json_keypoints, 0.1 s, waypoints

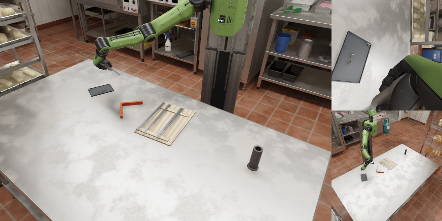R 353 -652 157, -67 13 -73, 16 -94 -32, 21, tips 16 22 124, 24 57 125, 7 59 125, -11 43 56. Base. Camera 1529 183 845, -75 -29 -59, -35 94 0
{"arm": {"points": [433.6, -667.7, 245.3, 350.2, -632.2, 163.9, 356.7, -670.9, 150.9], "thumb": [15.8, 21.6, 123.9], "index": [24.0, 57.2, 124.8], "middle": [6.6, 58.8, 125.4], "ring": [-10.6, 43.5, 56.5]}, "base": [0.0, 0.0, 0.000]}

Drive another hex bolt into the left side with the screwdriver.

{"arm": {"points": [423.9, -676.5, 257.3, 355.8, -642.8, 163.4, 355.9, -668.4, 157.8], "thumb": [14.8, 39.9, 119.2], "index": [22.8, 49.3, 122.2], "middle": [6.0, 49.6, 121.4], "ring": [-10.5, 42.4, 56.0]}, "base": [0.1, 0.0, -0.001]}
